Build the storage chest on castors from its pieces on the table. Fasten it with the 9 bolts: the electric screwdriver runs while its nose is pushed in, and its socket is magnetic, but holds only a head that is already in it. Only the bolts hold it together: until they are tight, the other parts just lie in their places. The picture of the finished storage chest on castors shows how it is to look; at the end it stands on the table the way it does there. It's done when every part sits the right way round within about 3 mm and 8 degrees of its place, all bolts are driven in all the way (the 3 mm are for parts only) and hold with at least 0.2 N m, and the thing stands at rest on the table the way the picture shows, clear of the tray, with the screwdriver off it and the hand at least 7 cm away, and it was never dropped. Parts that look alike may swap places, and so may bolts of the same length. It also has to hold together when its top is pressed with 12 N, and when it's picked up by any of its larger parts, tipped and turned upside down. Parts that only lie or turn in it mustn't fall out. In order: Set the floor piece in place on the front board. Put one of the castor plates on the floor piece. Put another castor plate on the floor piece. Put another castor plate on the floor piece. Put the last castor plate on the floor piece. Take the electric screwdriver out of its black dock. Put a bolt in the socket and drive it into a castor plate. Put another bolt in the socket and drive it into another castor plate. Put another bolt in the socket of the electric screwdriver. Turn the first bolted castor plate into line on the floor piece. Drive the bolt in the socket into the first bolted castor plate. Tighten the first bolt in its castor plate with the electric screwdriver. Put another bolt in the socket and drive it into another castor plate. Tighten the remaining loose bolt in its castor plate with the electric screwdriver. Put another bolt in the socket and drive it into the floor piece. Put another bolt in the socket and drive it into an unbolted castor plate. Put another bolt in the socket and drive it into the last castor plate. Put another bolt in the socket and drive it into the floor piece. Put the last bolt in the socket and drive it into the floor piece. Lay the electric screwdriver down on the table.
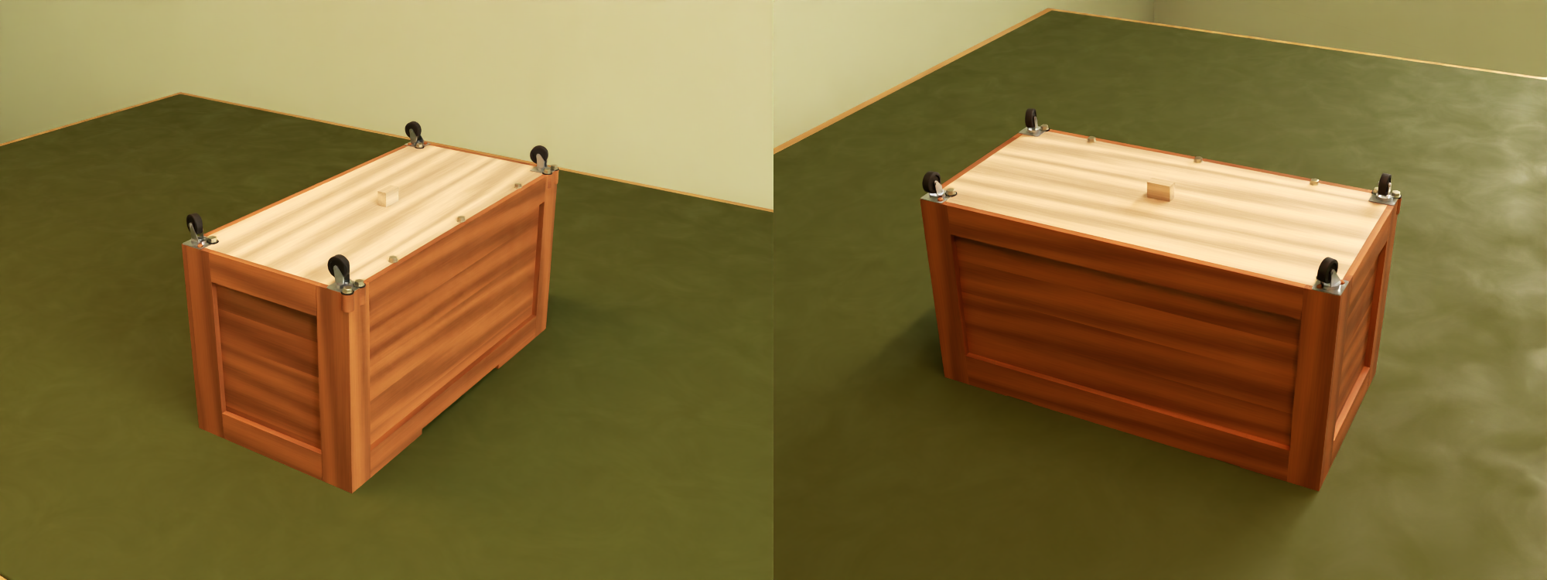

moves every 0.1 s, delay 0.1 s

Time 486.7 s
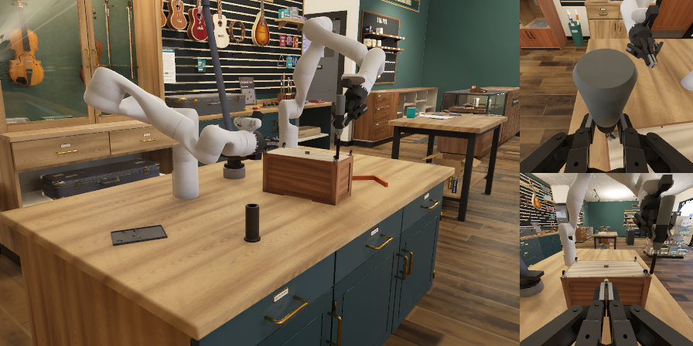C514 R511553585557511582582499443002e396510529 L567538596451564441423500564030e558454698

L498499503
L497501505
L498502503
L500501499
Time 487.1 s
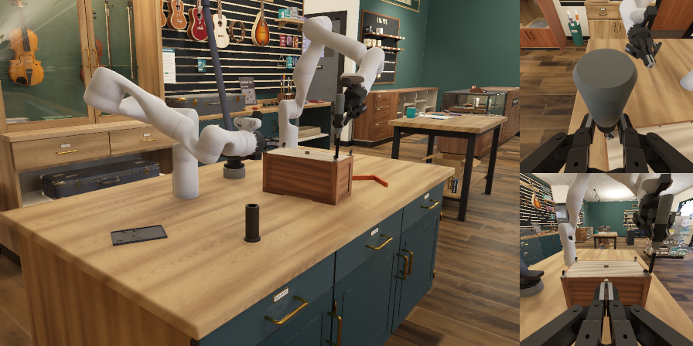C514 R511553585557511582582499443002e396510529 L567538597451564441423500564030e558453699

L501501498
L502501498
L502501498
L502501498
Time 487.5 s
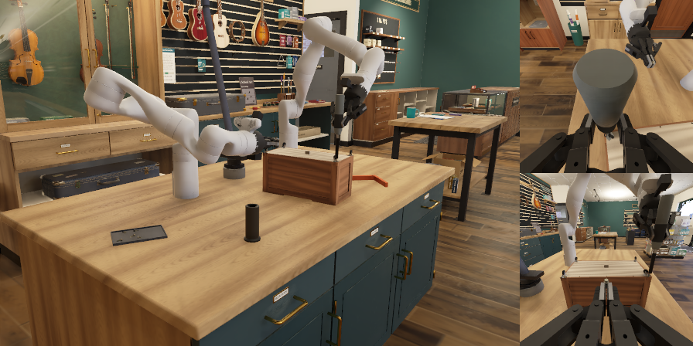C514 R511553585557511582582499443002e396510529 L567538597450564441424500564030e559454698

L502501498
L501500498
hold
hold
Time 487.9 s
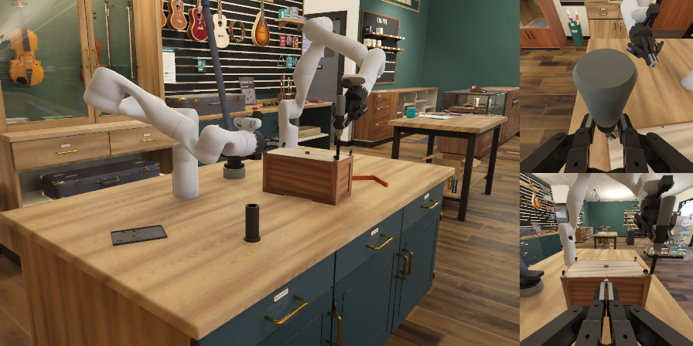C514 R511553585557511582582499443002e396510529 L568539596451564441423500564030e559454697

L500499500
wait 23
L500498500
L500496500
L500495500
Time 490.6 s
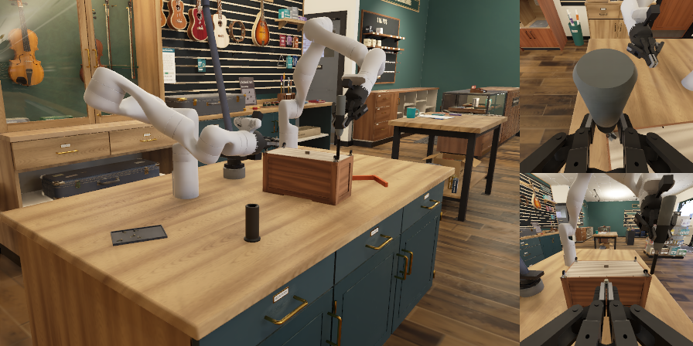C514 R511553585557511582582499443002e396510529 L568539596451564441423500564030e559454697

L499496500
L498499503
L496501505
L497502504
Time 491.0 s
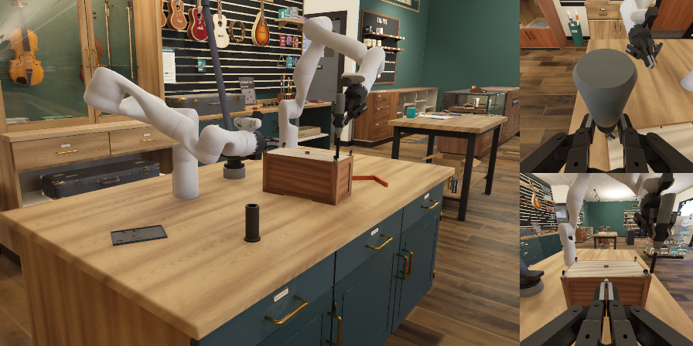C514 R511553585557511582582499443002e396510529 L567538597451564441423500564030e558453698

L499501501
L501500499
hold
L502501498
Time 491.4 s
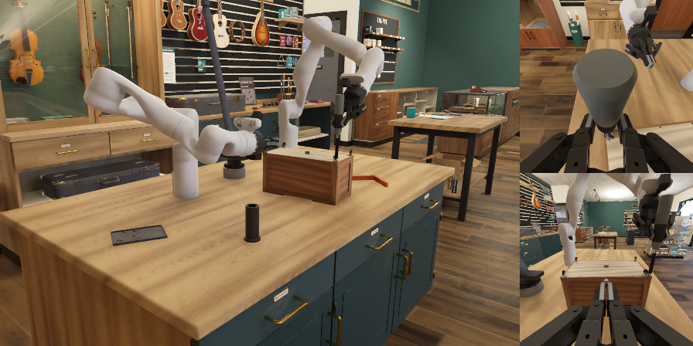C514 R511553585557511582582499443002e396510529 L567538597450564441423500564030e558453698

hold
L502501498
L501500498
hold
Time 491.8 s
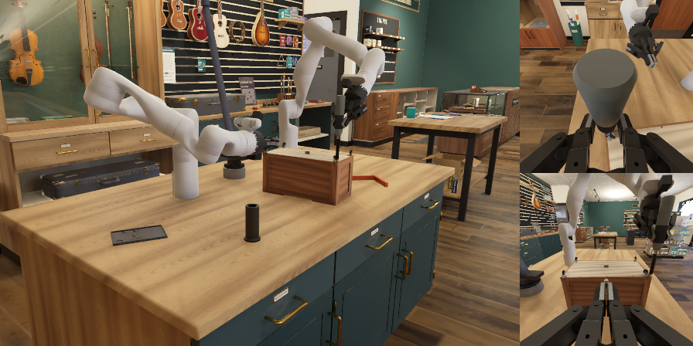C514 R511553585557511582582499443002e396510529 L567539596451564441423500564030e559454697

L500500500
hold
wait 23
L500497500
L500496501
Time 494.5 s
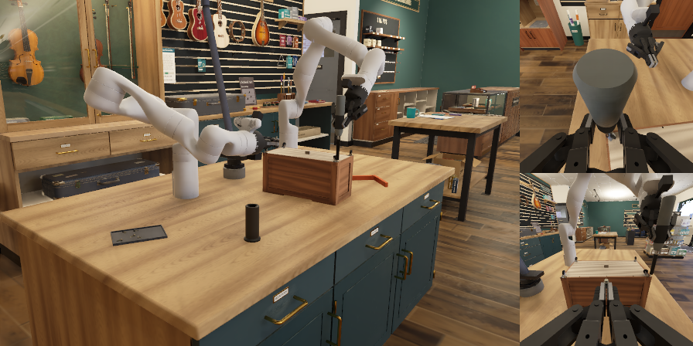C514 R511553585557511582582499443002e396510529 L567539596451564441423500564030e559454697

L500496501
L500498501
L498500503
L497501504
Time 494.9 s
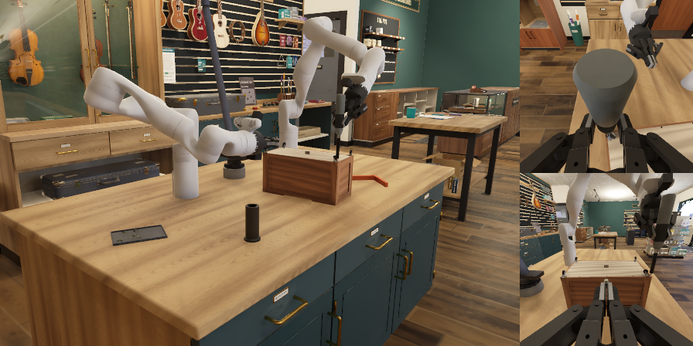C514 R511553585557511582582499443002e396510529 L567538596451564441423500564030e558454698

L498501502
L500501500
L500501499
L501501498
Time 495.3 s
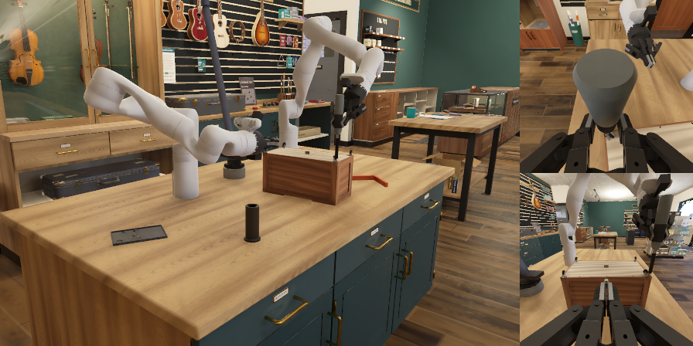C514 R511553585557511582582499443002e396510529 L567538597451564441423500564030e558453698

L502501498
L502502498
L502501498
L502502499
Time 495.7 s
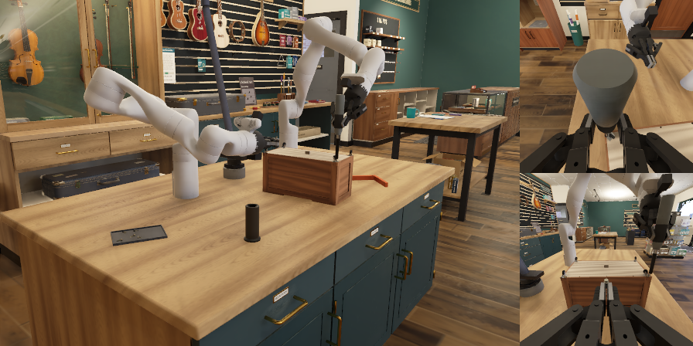C514 R511553585557511582582499443002e396510529 L567538596450564442424499564030e559454697

hold
hold
hold
hold
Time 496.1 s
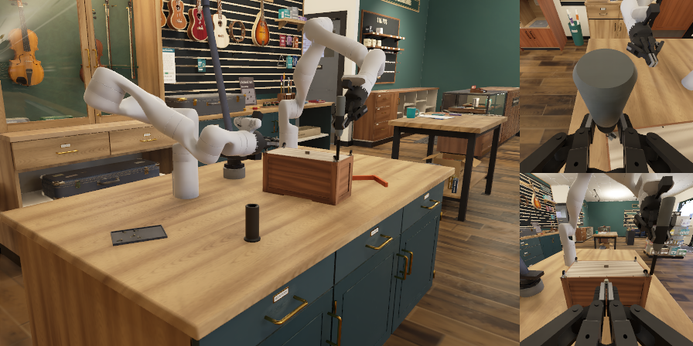C514 R511553585557511582582499443002e396510529 L568539596451564441423500564030e559454697

hold
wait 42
L500499500
R497502498499500500500 L500494500
R492505494497500501500 L500487501
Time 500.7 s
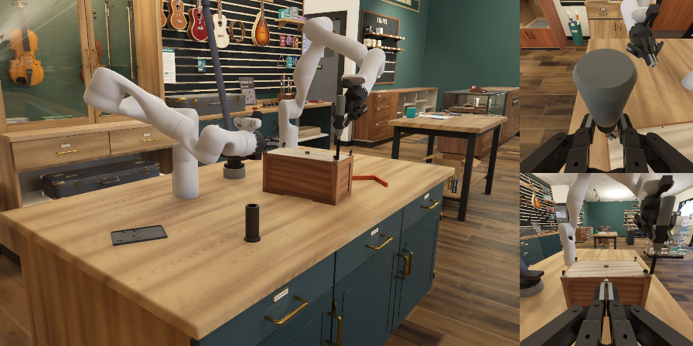C514 R511553585556512582582499443002e396510529 L567539596450564441423500564030e559454697

R483510488493500504500 L504478509501499499500
R475514485489499506500 L510473519503497499500
R467518479485499507500 L518471530504494499500
R460521476483499508500 L524475537506492499500
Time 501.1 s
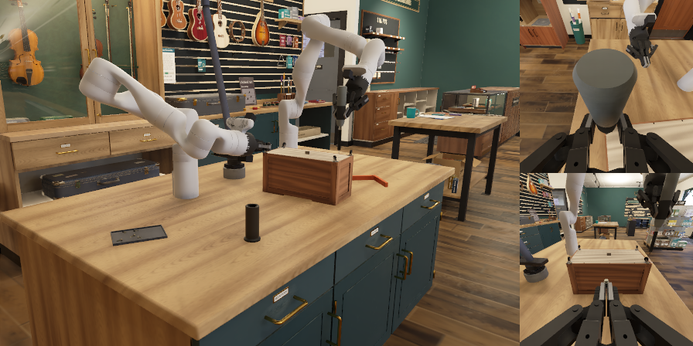C514 R501559579555527579583496444002e390501535 L571528603454567441421499561030e556449705

R457522474482499509500 L526479541506492499500
R457522475482498509500 L525481542507492499500
R457523475482497510500 L526484544507491499500
R456524474482498510500 L527488545506490499500
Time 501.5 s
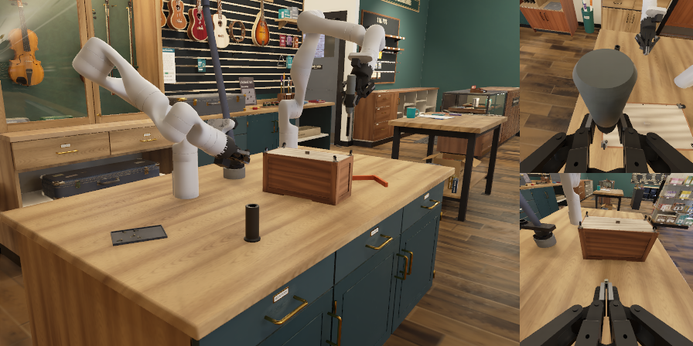C514 R483568568549553570584493447002e384488545 L582521621463573443413495550030e553443717

R456524474482498510500 L527492546506490499500
R456523474482497510500 L526493546506491499500
R457523475482497510500 L527496546505491498500
R458523475482497510500 L529499546505490498500
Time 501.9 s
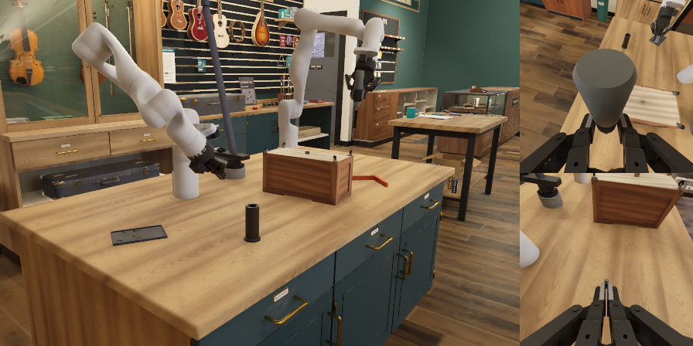C514 R464578557538574555587491451002e382478555 L594518640473578444407494536030e549440728

R458522475482497511500 L528502547505490499500
R457521475482497511500 L526504547505490499500
R457520475482497510500 L525506547504490498500
R458520474482497510500 L526507547504490498500
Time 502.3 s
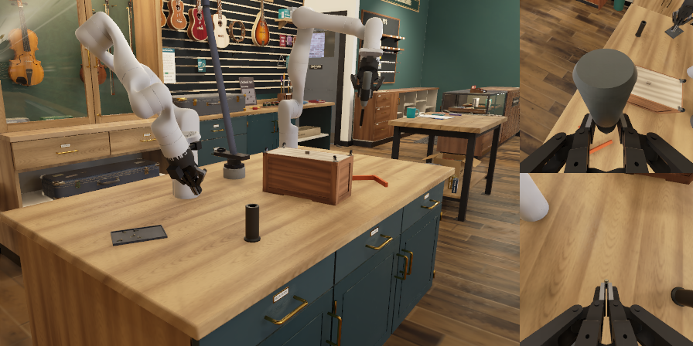C514 R446588547524590535590492457002e382470563 L605520660483582445403494522030e547438735

R458520473482497511500 L526509547504489498500
R458522472482497511500 L525514546504489498500
R460520473483498510500 L524520543503489498500
R463517476485498510500 L523527541503489498500
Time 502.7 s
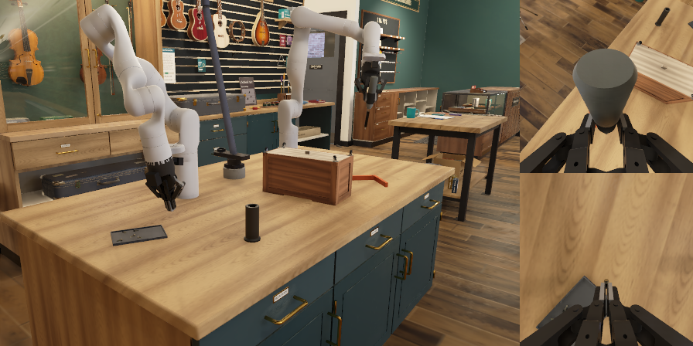C514 R429597535510599513592496462002e384464568 L616526679493585448400496506030e546437740

R470516481488498509500 L522530536503489498500e503501496
R478517486491498506500 L520531530502490498500
R488518492494499504500 L515527524502492498500
R496517497 L512522521501493498500
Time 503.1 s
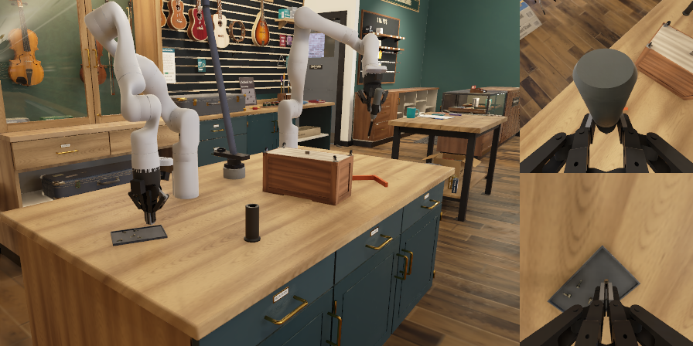C514 R418604529500600500593500465002e387463568 L624539693502586450400498492030e549438738

R500515500 L509513515501495498500
R500511501 L506509510501497499500
R500507501
L501501502
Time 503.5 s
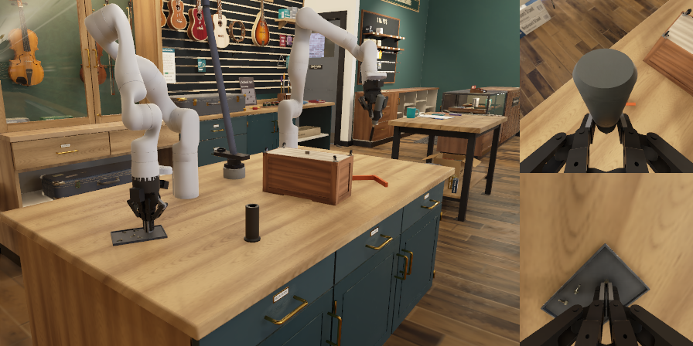C514 R418609529499600499594500465002e388465564 L627543697506587451401500487030e550438737

hold
hold
hold
hold
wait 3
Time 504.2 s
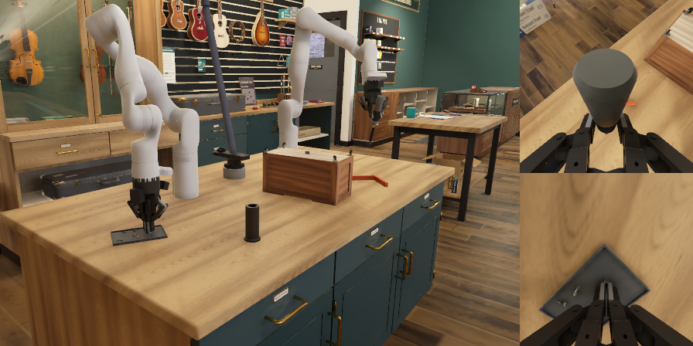C514 R418609529499600499594500465002e388465564 L627543697506587451401500487030e550438737

hold
R500500500500500500514
R500500500500500500504
L500499500
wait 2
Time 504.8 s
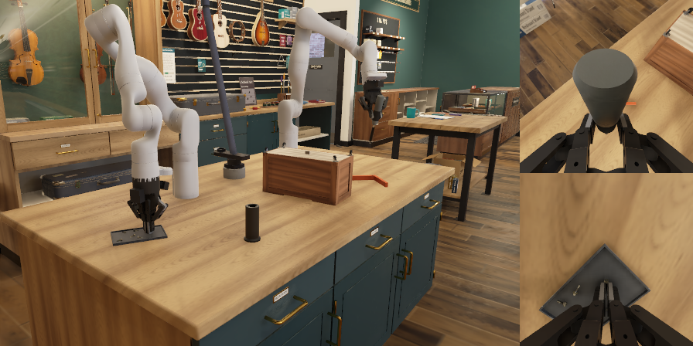C514 R418609529499600499594500465010e388465564 L627543697506587451401500487030e550438737

R501496500
R501490500
R507483502499504500500
R517481506500509500500
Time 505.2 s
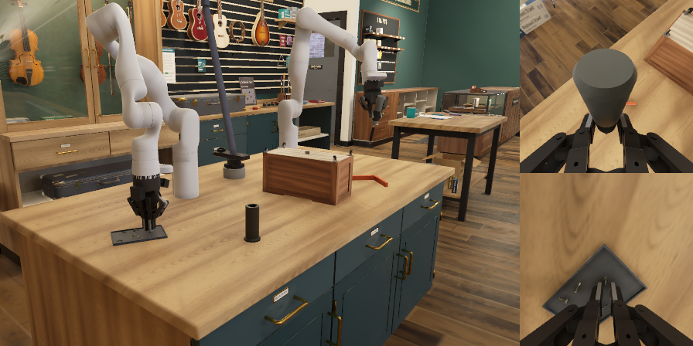C514 R419605529499600499593500463010e389463567 L627543697506587451401500487030e550438737

R527482511500514500500
R530485515500518500504
R533487518500520500500
R533489518500520499500
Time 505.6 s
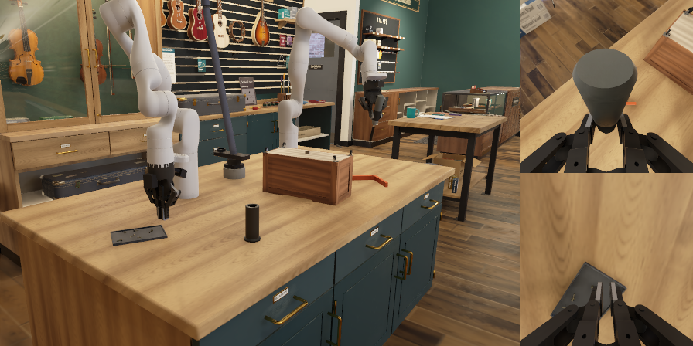C514 R431598535499600499581500441014e400455571 L627543697507587451401500487030e550438737

R534490517500519499500
R533490516500520499500
R533490516500520500500
R533490515500519500500
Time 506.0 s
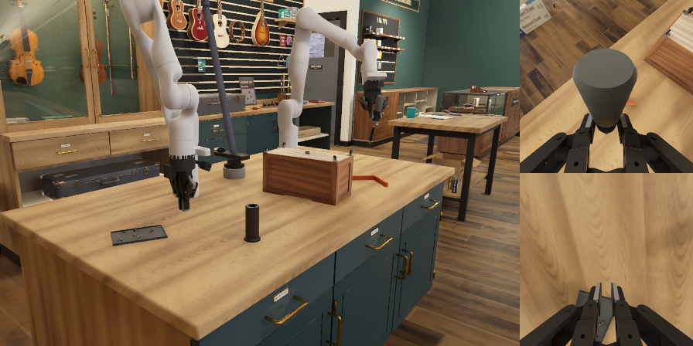C514 R446594542499600498560499420014e413450574 L627543697507587451401500487030e550438737

R533489516501519499500
R534489517501520499500
R534488517500520499500
R533488517500519500504
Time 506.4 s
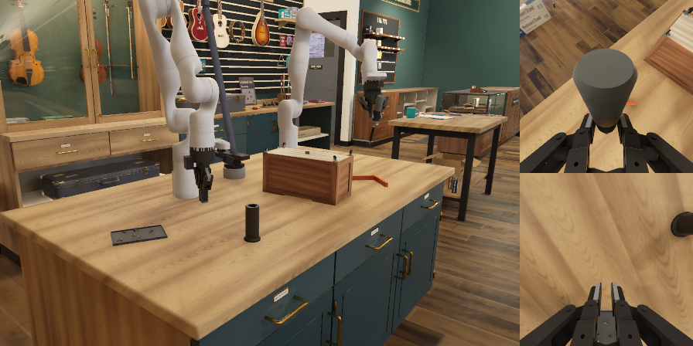C514 R460589549499600499535499406014e424446580 L627543697507587451401500487030e550438737

R532488516500519500500
R533488516500519499500
R532488516501519499500
R533488516501519500500e521496514
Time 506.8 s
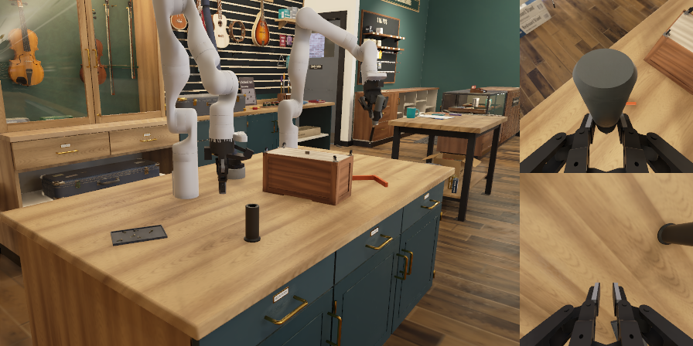C514 R474584556499600499508499400018e433443585 L627543697507587451401500487030e550438737

R533489516500519500500
R531489516500519500500
R531490515500519499500e517498512
R533490515500519499500e522498515
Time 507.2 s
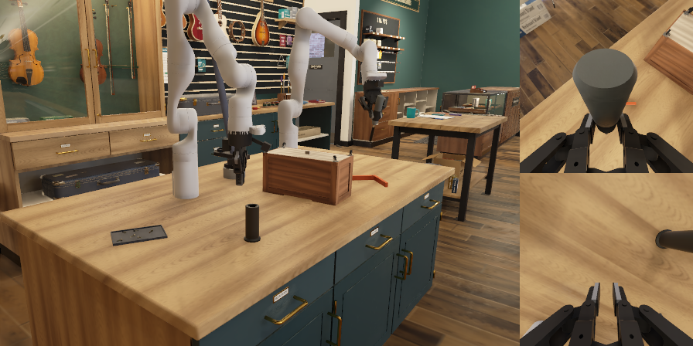C514 R487580562499600500479499402018e441442591 L627543697507587451401500487030e550438737

R534490515500519500500e524499516
R533490516500519500500e524499517
R532490517500519500504e523500518
R532490517500520500500e522500518
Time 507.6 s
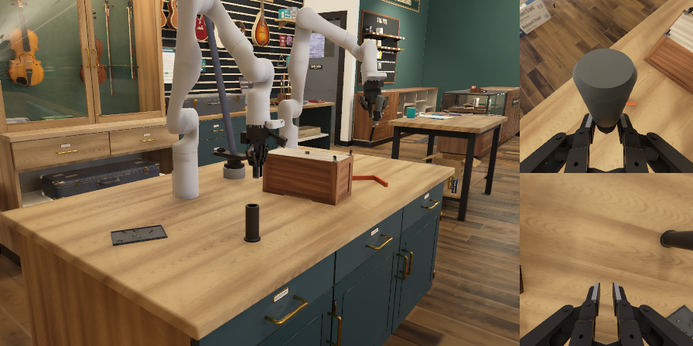C514 R501575569499600500453500412018e451442598 L627543697507587451401500487030e550438737

R533490517500520500500e522501518
R534491516500519500500e523502518
R535491516500519500500
R534491516500519500500
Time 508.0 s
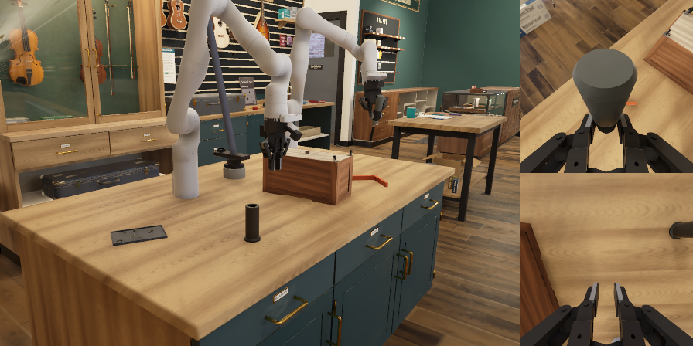C514 R515571575500600500429500429022e460443605 L627543697507587451401500487030e550438737

R533491516500519500500
R532491516500520500500
R533491516500520500500e520506511
R534491516500520500500
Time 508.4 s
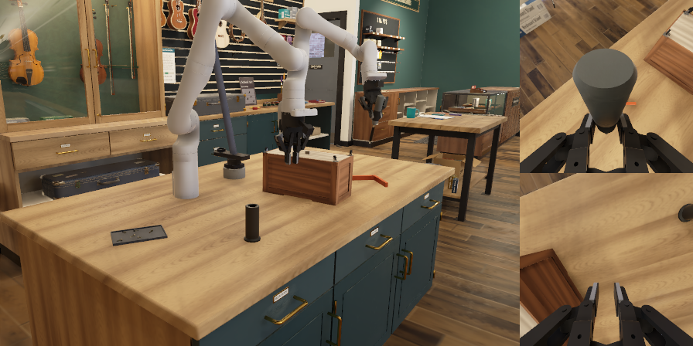C514 R529567582500600500412500453022e468445608 L627543697506587451401500487030e550438737

R534491517500519500504
R533488517500519500500
R532488516500519500500
R532488517500520500500
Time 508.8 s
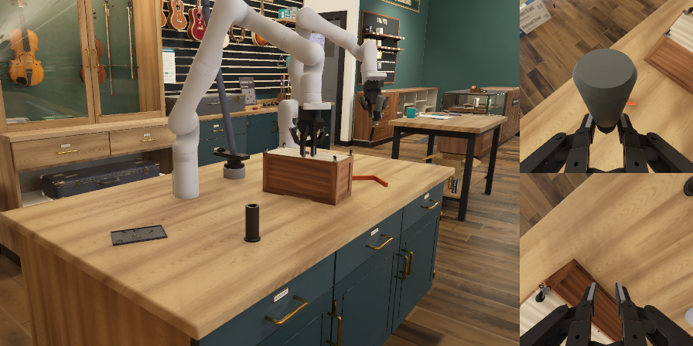C514 R543562589500600500402500480026e476448613 L627543697507587451401500487030e550438737

R533489518500520500500
R534488518500519500500
R533489516500519500500
R532490515500519500500
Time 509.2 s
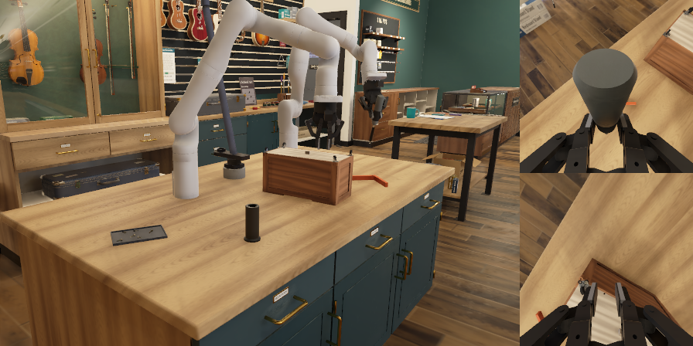C514 R557557596500600500400500508026e485452617 L627543697507587451401500487030e550438737

R529495514500517500500
R523502512500513500500
R515509508500509500500
R507511503
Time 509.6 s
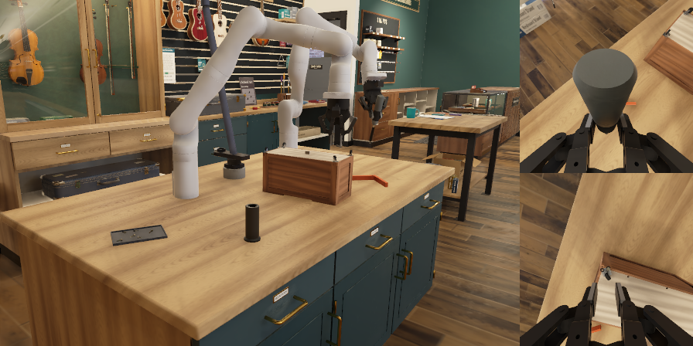C514 R567557601500600500404500528026e493458620 L627543697506587451401500487030e550438737

R501509500500501499500
R499505499
hold
hold
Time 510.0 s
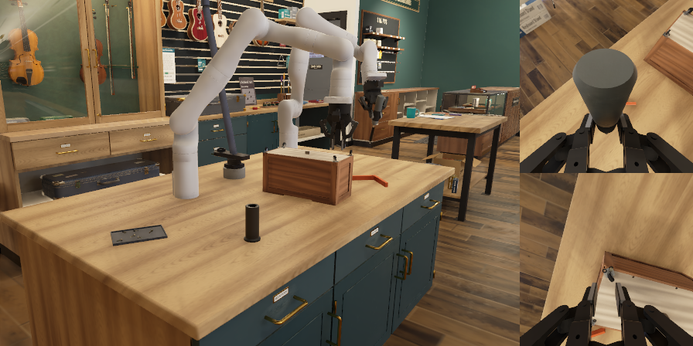C514 R567560601500600500404500529026e493458620 L627543697506587451401500487030e550438737

hold
hold
hold
hold
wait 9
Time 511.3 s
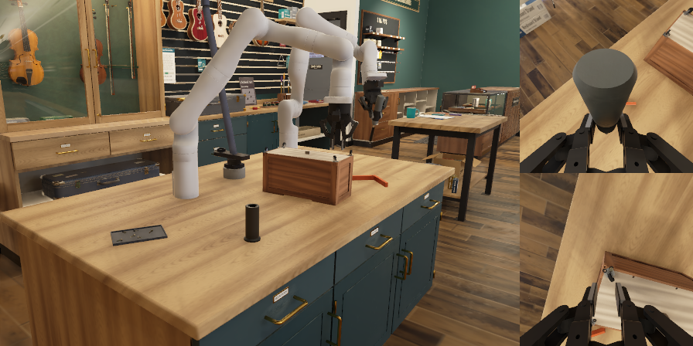C514 R567560601501600500404500529026e493458620 L627543697506587451401500487030e550438737

hold
hold
hold
hold
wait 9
